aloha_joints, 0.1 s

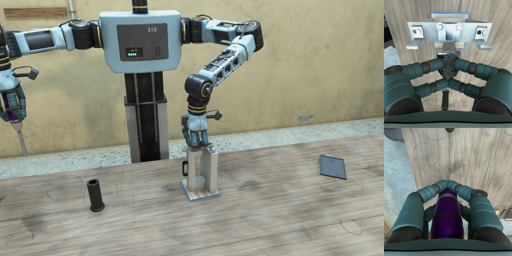R joints 81 66 -65 89 86 -107 21, 491 -398 362, 1 2 -100, 100 0 1, 0, tips 20 -7 130, 19 5 131, -19 9 129, -19 -9 129. L joints 95 34 -114 94 96 -66 -116, 483 123 183, -2 -6 -100, 99 11 -2, 11, tips 19 14 108, 19 -13 109, -19 -6 107, -19 6 107. Torso joints 776. Base. Camera 1328 -72 709, -87 19 -46, 22 98 0
[1.664, 0.585, -1.997, 1.643, 1.675, -1.146, -2.022, 0.10, 0.019, 0.014, 0.108, 0.019, -0.013, 0.109, -0.019, -0.006, 0.107, -0.019, 0.006, 0.107, 1.417, 1.160, -1.128, 1.550, 1.509, -1.859, 0.369, 0.00, 0.020, -0.007, 0.130, 0.019, 0.005, 0.131, -0.019, 0.009, 0.129, -0.019, -0.009, 0.129, 0.776, 0.000, 0.000, 0.000]

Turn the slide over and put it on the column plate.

[1.656, 0.590, -1.996, 1.643, 1.672, -1.135, -2.025, 0.00, 0.019, 0.010, 0.106, 0.019, -0.007, 0.105, -0.019, -0.002, 0.104, -0.019, 0.002, 0.104, 1.419, 1.158, -1.128, 1.546, 1.509, -1.863, 0.368, 0.00, 0.019, 0.001, 0.126, 0.019, -0.010, 0.123, -0.019, -0.002, 0.124, -0.019, 0.003, 0.124, 0.776, 0.000, 0.000, 0.000]
